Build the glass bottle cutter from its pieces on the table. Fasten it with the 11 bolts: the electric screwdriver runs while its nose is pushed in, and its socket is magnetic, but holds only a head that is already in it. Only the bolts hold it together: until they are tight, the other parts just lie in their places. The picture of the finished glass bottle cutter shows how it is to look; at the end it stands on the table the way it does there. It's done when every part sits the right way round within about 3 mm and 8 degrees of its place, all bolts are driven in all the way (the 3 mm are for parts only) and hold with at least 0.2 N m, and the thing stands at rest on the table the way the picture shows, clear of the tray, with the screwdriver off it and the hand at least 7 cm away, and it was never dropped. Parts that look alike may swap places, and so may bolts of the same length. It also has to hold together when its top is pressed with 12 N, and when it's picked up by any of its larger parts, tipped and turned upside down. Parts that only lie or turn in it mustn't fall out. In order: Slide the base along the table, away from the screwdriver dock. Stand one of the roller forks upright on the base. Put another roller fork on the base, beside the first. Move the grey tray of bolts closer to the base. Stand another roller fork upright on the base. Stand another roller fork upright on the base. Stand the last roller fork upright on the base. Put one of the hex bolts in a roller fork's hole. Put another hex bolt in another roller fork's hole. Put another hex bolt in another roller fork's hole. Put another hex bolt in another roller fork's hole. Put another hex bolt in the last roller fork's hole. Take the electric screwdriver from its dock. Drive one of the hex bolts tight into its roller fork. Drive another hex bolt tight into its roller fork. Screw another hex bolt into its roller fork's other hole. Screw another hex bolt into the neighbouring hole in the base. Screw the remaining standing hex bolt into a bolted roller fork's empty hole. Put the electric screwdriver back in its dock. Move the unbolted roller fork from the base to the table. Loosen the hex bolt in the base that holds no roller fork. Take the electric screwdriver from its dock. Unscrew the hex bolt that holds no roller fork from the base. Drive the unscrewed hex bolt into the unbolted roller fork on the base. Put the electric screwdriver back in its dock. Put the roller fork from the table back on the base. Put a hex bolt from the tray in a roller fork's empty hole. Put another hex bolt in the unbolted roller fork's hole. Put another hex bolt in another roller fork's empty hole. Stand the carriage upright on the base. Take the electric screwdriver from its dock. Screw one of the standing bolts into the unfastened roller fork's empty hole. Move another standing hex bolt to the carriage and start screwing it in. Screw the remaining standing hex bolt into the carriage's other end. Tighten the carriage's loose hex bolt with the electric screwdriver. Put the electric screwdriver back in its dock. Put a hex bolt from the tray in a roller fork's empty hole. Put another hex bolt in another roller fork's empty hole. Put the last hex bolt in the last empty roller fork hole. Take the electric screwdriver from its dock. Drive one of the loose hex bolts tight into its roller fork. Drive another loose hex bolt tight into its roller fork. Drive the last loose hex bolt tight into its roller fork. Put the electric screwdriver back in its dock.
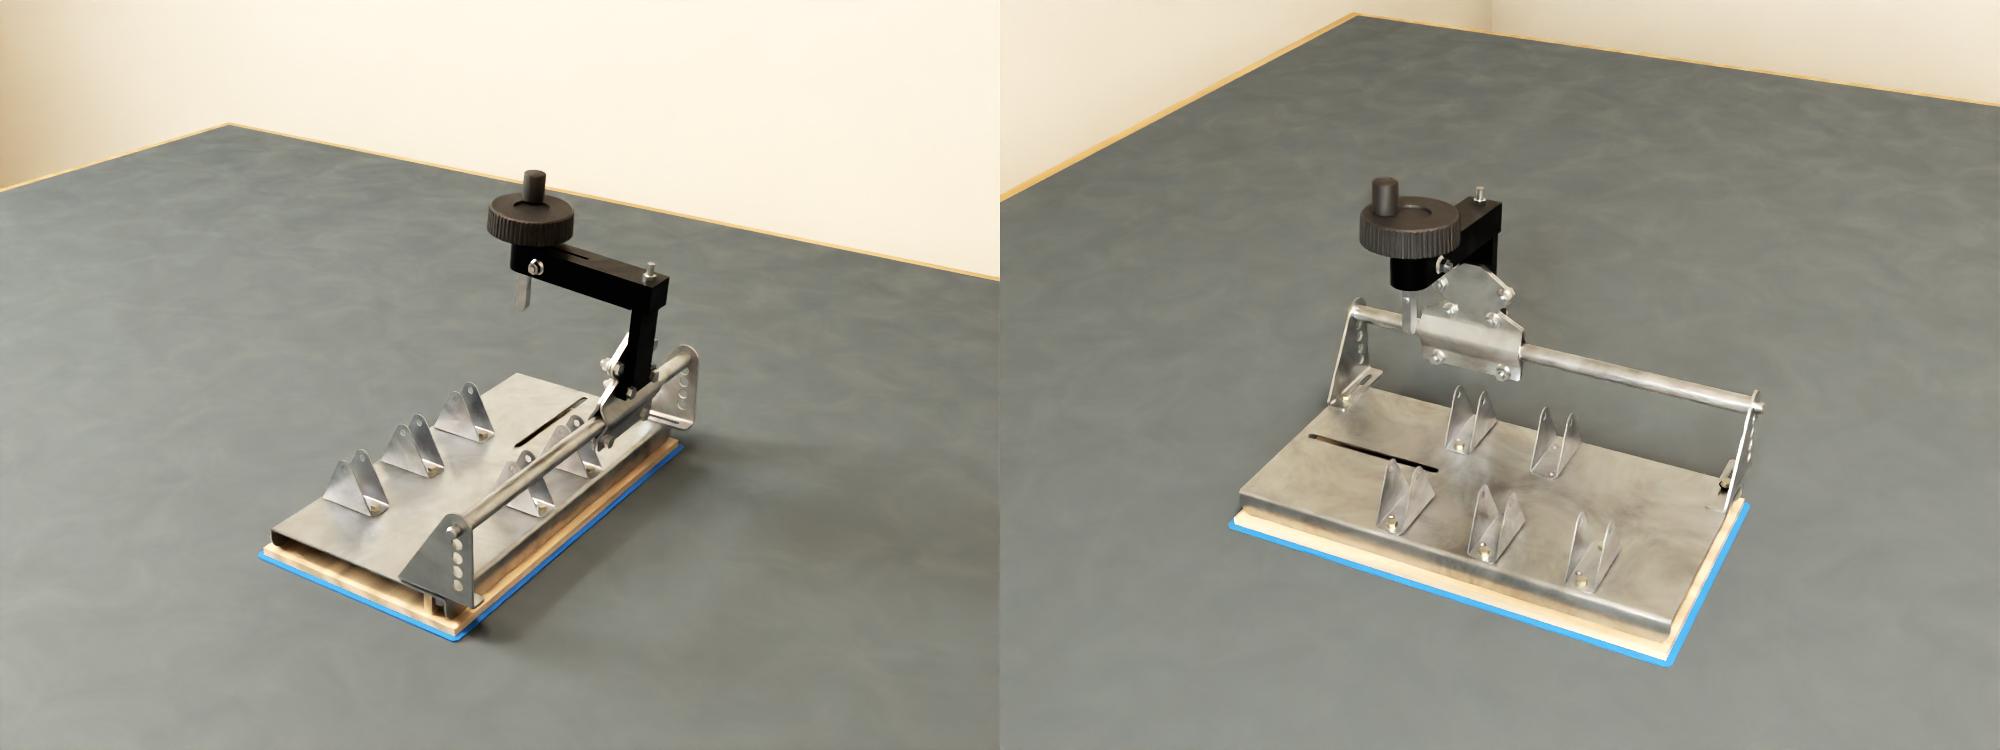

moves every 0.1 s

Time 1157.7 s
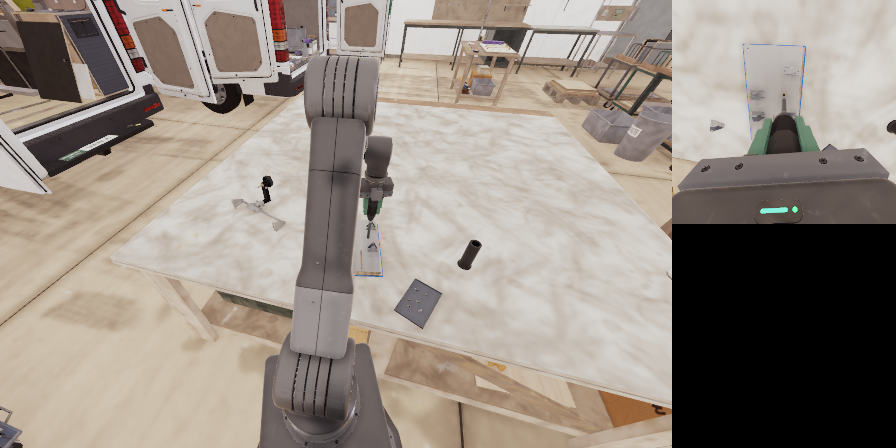C543 R530646418500600501600500507032e502531349

R499498499500500499500
hold
R499498499500500500500
hold
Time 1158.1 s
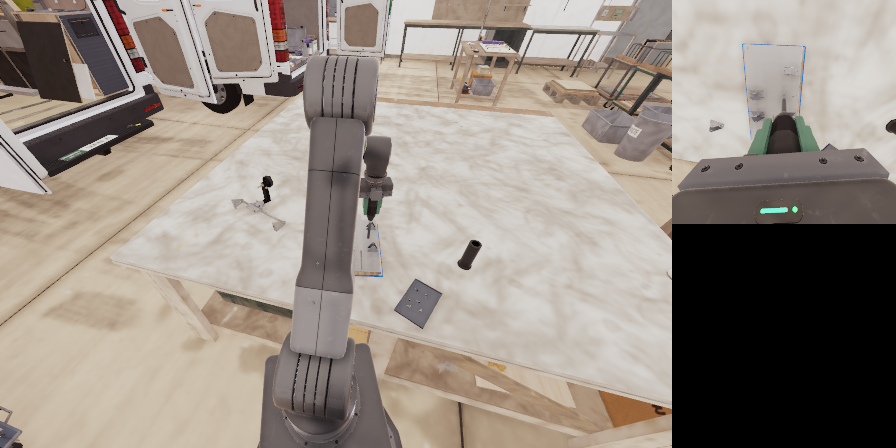C543 R530646418500600501600500507032e501531349

R500498499
hold
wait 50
R500500502
R500502508
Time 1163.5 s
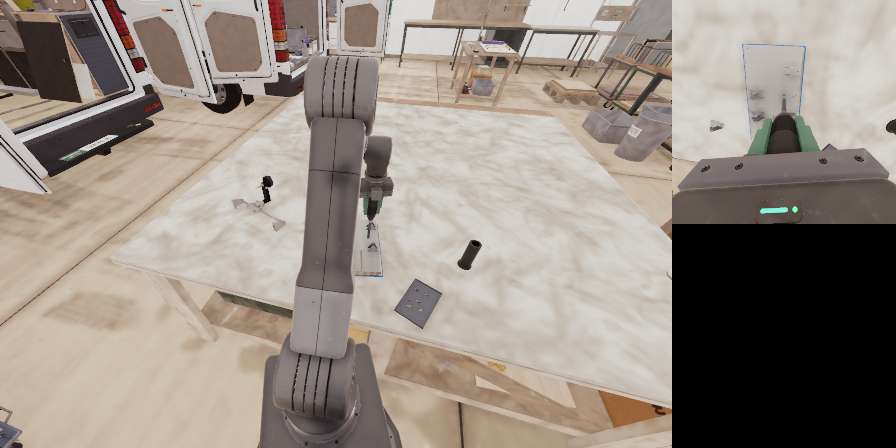C543 R530646418500600501600500507032e502531349

R500503508
R499502503
R499500499500497500500
R499500498500491500500
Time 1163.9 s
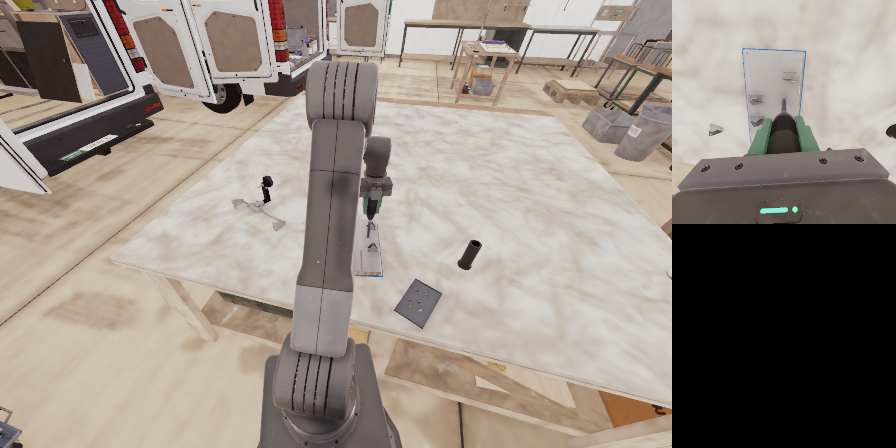C543 R530647421500600501600500508032e502533351

R499500499500485500500
R499500500500480500500
R499499500501477500500
R499498499501475500500
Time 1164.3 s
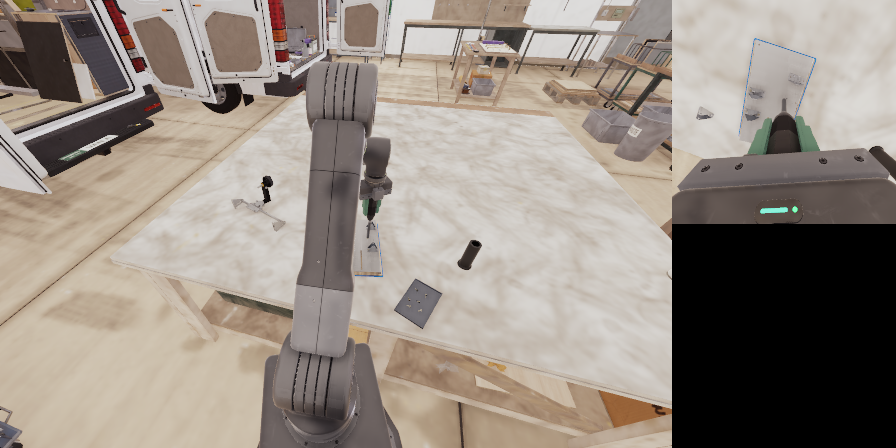C543 R530648421500600500595500531032e502533352

R499498498500474500500
R500498498500474500500
R500498498500474500500
R501498498500475500500
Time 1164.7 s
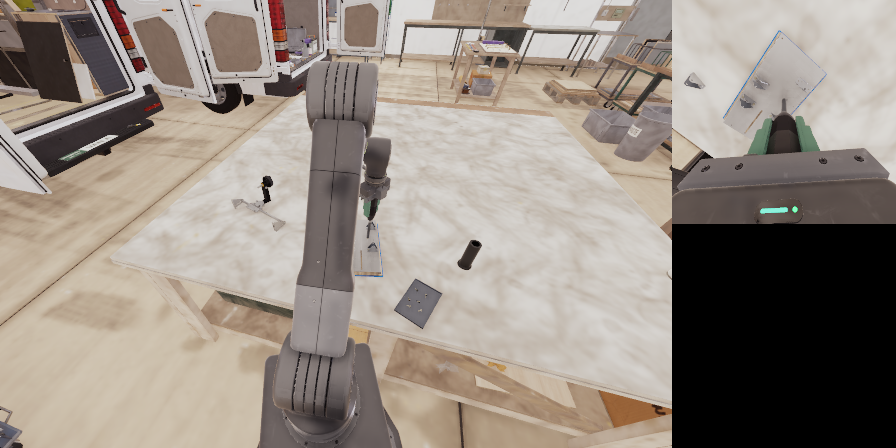C543 R530648420500600501576500565032e502533351

R500499499500475500500
R500499500500474500500
R499499500500474500500
R498498500500474500500
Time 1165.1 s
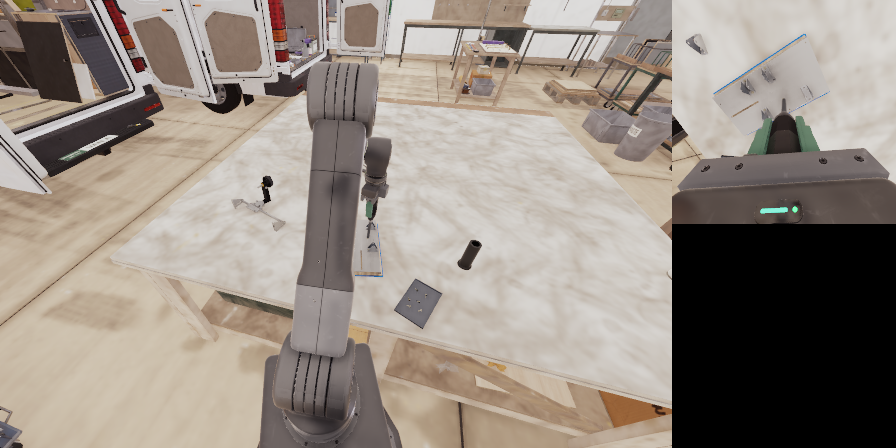C543 R530648421499600500547500588032e502534352

R497499499500474500500
R498499498501475500500
R499499497501475500500
R501499498500474500500
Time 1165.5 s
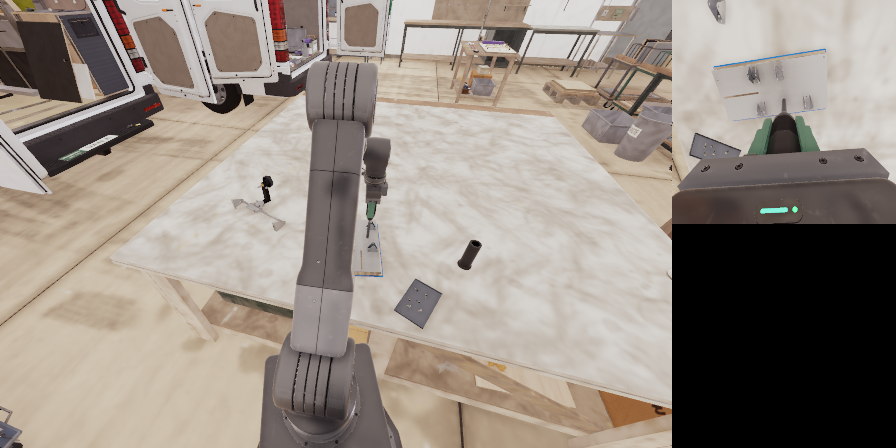C543 R529648420499600500510500599032e502533351

R501499499499474500500
R500499500500474500500
R499499500500470500500
R499499499501464500500
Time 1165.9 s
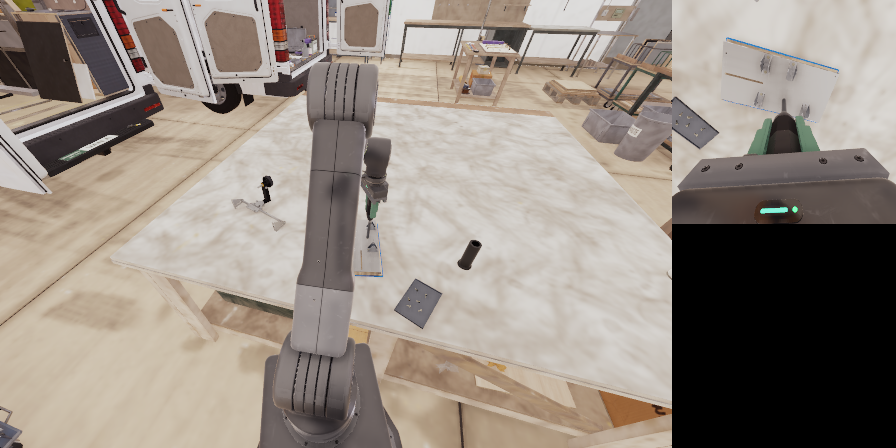C543 R529648420499600499471500596032e502534352

R499499499501460500500
R499499499501458500500
R499499500501468500500
R499499500501485500500
